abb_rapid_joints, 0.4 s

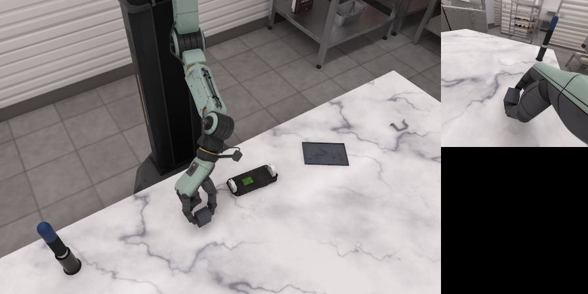R joints 15 -6 93 -38 -57 96, 525 -216 45, 45 -4 -89, 0 -100 4, 20, tips 19 29 148, 20 83 150, 8 54 76, -14 51 68. Torso joints 744. Camera 1016 -461 996, -55 34 -76, 53 85 0
MoveAbsJ [14.6,-5.9,93.3,-38.0,-57.4,95.8], vmax, fine, tool0;
g_MoveTo 20.2;
Set_thumb [19.2,28.9,148.2];
Set_index [19.9,82.7,149.8];
Set_middle [8.1,53.8,76.1];
Set_ring [-13.5,51.3,67.5];
Set_torso [743.8];

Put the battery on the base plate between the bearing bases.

MoveAbsJ [6.6,-7.1,99.1,-43.3,-66.0,85.9], vmax, fine, tool0;
g_MoveTo 5.2;
Set_thumb [21.8,56.4,140.3];
Set_index [23.8,56.0,141.8];
Set_middle [8.1,53.6,76.0];
Set_ring [-13.5,51.1,67.3];
